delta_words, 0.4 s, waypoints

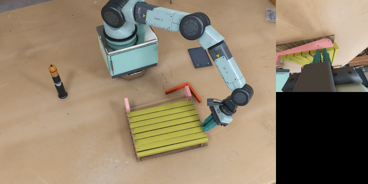R 240 1144 701, -55 83 -12, 22 0 -98, 11. Camera 1219, -4 78 62, 100 5 0

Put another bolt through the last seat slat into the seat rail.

R right 9 up 19 away 6 tipright 1
